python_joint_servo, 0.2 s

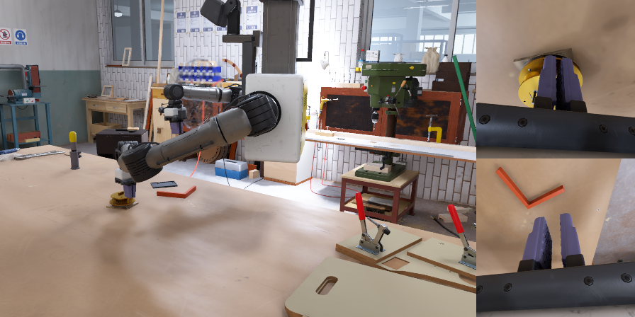R joints 87 60 -83 106 94 -97 66, 490 -330 264, -8 3 -100, -34 -94 0, 14. L joints 65 10 -80 72 65 -87 29, 566 -3 62, 1 0 -100, 53 85 0, 5. Torso joints 316. Base. Camera -160 1422 557, 20 -95 -22, -98 -21 1
right.servo_j([1.521, 1.049, -1.443, 1.843, 1.648, -1.697, 1.148])
right.gripper.move(0.014)
left.servo_j([1.138, 0.171, -1.397, 1.262, 1.135, -1.520, 0.500])
left.gripper.move(0.005)
torso.move(0.316)
base.move(0.000, 0.000, 0.000)

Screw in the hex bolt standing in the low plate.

left.servo_j([1.166, 0.177, -1.438, 1.248, 1.171, -1.494, 0.034])
left.gripper.move(0.006)
